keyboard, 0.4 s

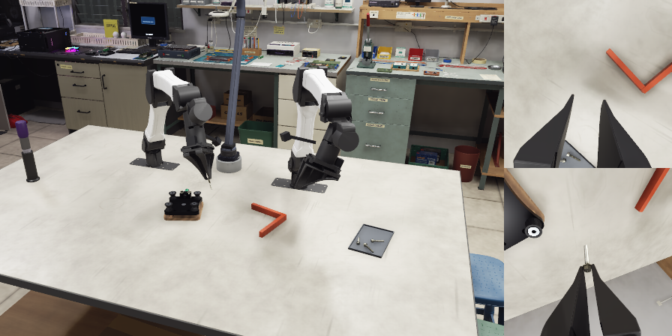R -140 624 1313, 16 85 -51, 95 -28 -16, 11. L 124 597 1200, -38 90 -21, 0 23 97, 34. Camera 777, 0 41 91, 100 1 0

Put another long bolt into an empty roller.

R> a36 f30 w7 i6 e9 j10 x4 L> d79 f29 s31 i3 q3 l9
